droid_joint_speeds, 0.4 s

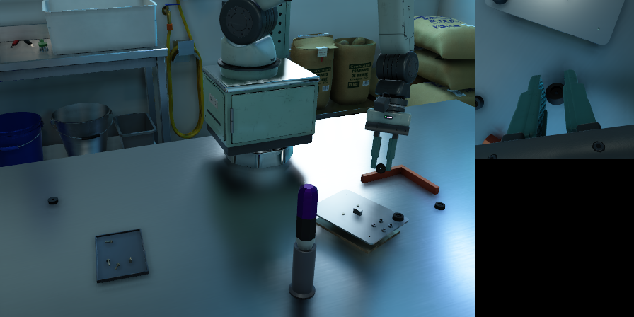R joints -44 45 -1 126 -73 23 -25, 338 166 855, 29 -25 -92, -66 -75 0, 22. Camera 1160 -482 1364, -84 30 -44, 34 94 -1

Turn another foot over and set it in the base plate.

[-0.53, 0.40, -0.29, -0.05, 0.00, 0.74, 0.75, 1.00]
